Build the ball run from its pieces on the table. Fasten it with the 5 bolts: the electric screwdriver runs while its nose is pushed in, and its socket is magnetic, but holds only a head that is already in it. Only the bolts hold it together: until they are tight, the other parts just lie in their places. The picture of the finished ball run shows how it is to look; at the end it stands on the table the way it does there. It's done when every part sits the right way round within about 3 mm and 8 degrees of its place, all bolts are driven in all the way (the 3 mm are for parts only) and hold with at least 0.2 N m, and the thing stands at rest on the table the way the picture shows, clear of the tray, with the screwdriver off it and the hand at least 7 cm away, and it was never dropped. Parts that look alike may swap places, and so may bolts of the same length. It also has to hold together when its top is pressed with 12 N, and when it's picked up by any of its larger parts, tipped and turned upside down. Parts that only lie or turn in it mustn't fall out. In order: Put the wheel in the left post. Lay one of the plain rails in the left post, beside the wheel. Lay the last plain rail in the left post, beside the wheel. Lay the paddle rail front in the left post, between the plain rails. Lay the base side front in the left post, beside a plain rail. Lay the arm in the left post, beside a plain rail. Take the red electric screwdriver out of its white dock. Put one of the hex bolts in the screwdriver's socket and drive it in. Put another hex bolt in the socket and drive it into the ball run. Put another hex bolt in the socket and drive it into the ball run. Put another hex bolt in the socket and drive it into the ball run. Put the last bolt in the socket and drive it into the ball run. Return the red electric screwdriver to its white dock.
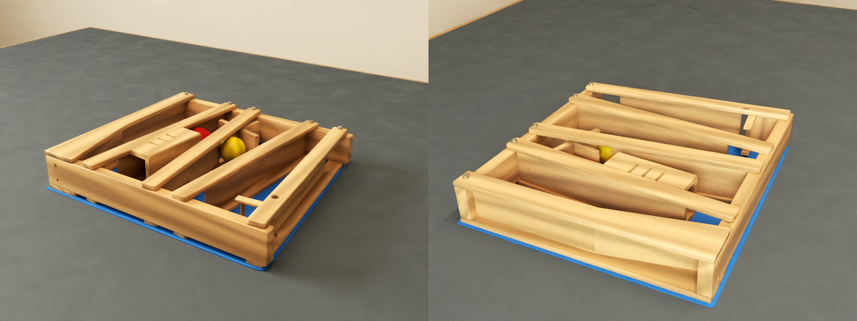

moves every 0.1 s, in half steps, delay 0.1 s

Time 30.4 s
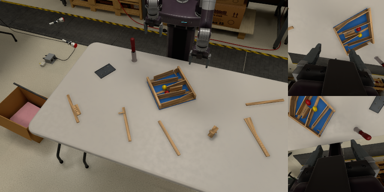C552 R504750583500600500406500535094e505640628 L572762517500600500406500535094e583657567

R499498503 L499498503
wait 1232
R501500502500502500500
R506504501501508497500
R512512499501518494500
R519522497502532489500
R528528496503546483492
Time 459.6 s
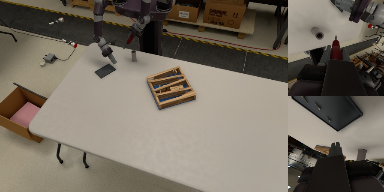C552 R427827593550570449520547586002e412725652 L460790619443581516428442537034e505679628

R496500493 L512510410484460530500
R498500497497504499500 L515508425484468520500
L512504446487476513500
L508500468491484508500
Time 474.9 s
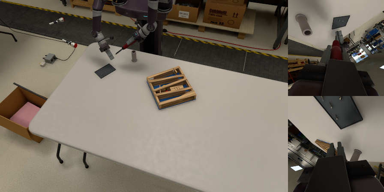C552 R419820601548570448488565575012e409718660 L456783604429569512434440454034e508680622

R441510542478446543500e468496509 L485478503483568485500
R440510543478442543495 L499486484478564478500e473494492
R440512543479442540500e466500511 L507494464473558474500
R439514546481442539500 L516496444468554471500e474508498
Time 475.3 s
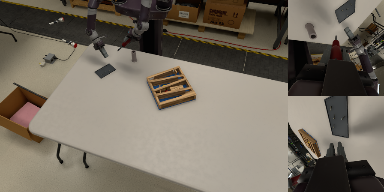C552 R408822609546576454446565553010e404718662 L455781602449581530415448495034e503678621

R439510546481440539500 L519494425464546468500
R438512548482438538500 L522496411463540467500
R439508546483438536500 L518490401464534471500
R437512547483436536500 L517488400463526474500
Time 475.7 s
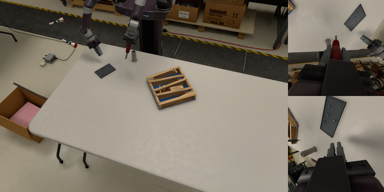C552 R394825619543582462414550511010e398719666 L459780585480596520410474535034e498680620

R437510549486436533500 L513484412468520478500
R436508552487434531500e471506510 L511484433474514483500
R437508554487432528500e466502506 L507490457482508491500
R439508553487432528500e462498504 L503492476488504493500
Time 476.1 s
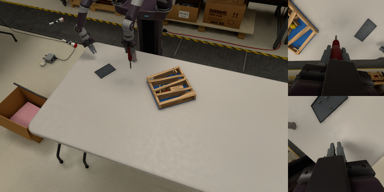C552 R379827631539588474414526456010e390721670 L461778567497600500414498551034e494684617

R437506554489432527500e461494502 L502492489
R435506553491432526500e462498504
R435506553491430523500
R438504551493434519500e468504507 L503496501
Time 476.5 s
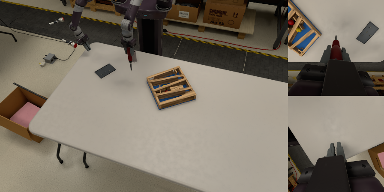C552 R364829642534593485445507417010e383721672 L461778565499600498414500552034e493683617

R446502546497442517500 Le500510500
R461502536497454514500e481502503 L503496501500502500500
R475500524497468509500
R486498512499480506500
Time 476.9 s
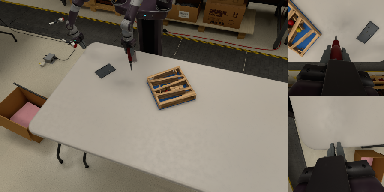C552 R355829650529595493476500403010e378721674 L461777565499600498415500552034e493683617

R496500508 L502500503
hold
hold
R502498503
hold
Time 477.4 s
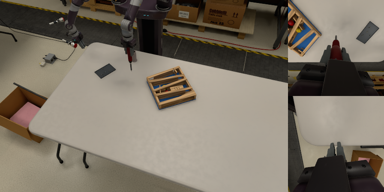C552 R354830650529596494480500402010e378722674 L461778565499600498415500552034e493684617

hold
hold
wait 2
B502503500
B508510500
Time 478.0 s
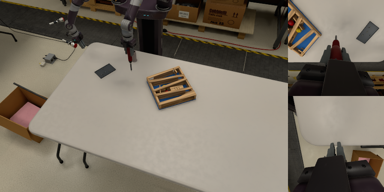C552 R354830650529596494480500402010e378722673 L461777565499600498415500552034e493684616

B515519500
B521527500
B526535500
B531541500
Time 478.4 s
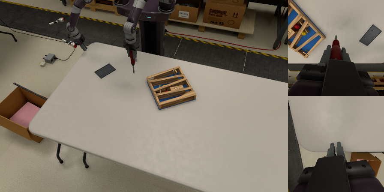C552 R362830638529596494480500402010e386721661 L469778553499600498415500552034e501684604

B535546500
B538549500
B540552499
B540552499
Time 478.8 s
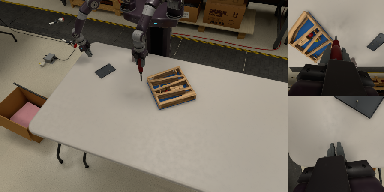C552 R375830619529596494480500402010e397722645 L482778534499600498415500552034e512684588

B540552500
B539551500
B537547500
B533543500
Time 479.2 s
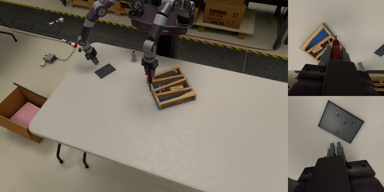C552 R393830593529596495480500402010e416722617 L500778507499600498415500553034e531683559

R499498503 B528537500
B523530500
B517522500
B510514500
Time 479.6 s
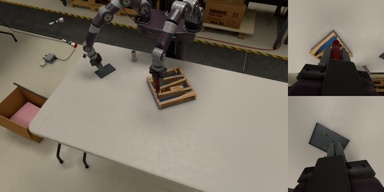C552 R402830579528596495480501402010e426722602 L510778493499600498415500553034e541683545

B504506500
hold
hold
hold
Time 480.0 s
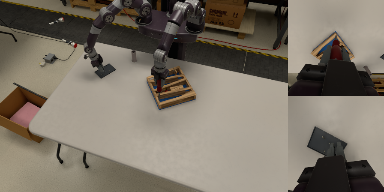C552 R403830578529596494480500402010e427721601 L510777492499600498415500553034e542683544

hold
hold
hold
hold
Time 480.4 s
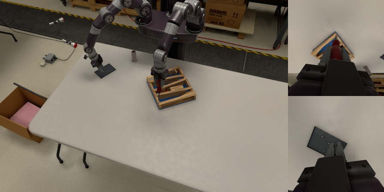C552 R403830578529596494480500402010e427722601 L510778492499600498415500553034e542684544

hold
hold
hold
hold
L504502502
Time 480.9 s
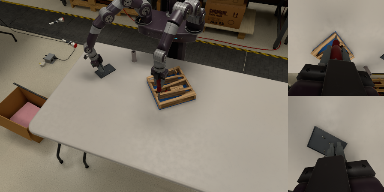C552 R403830578529596494480500402010e427722601 L510778492499600498415500553034e542684544

L504510502
L504514499
L504516499
L504516499
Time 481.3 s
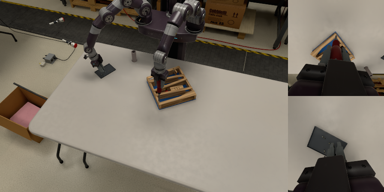C552 R403830578529596494480500402010e427722601 L511781492499600498415500553034e542685543

L506512501
L506506501
L504502502
hold
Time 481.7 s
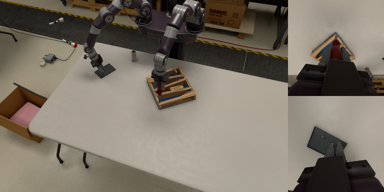C552 R403830578529596494480500402010e427722601 L511784492499600498415500553034e542687542

L501498502
hold
L503496501
hold
hold
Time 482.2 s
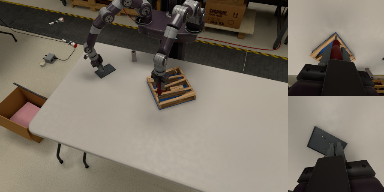C552 R403830578529596494480500402010e427722601 L511784491499600498415500553034e542687542

hold
hold
hold
hold
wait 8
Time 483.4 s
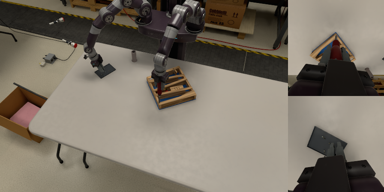C552 R403830578529596494480500402010e427722601 L511784491499600498415500553034e542687542

hold
hold
hold
hold
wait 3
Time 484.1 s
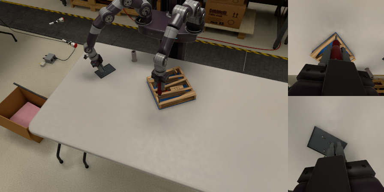C552 R403830578529596494480500402010e427722601 L511784491499600498415500553034e542687542

hold
hold
hold
hold
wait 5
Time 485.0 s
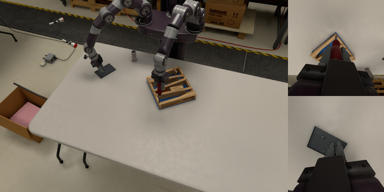C552 R403830578529596494480500402010e427722601 L511784491499600498415500553034e542687542

hold
hold
hold
hold
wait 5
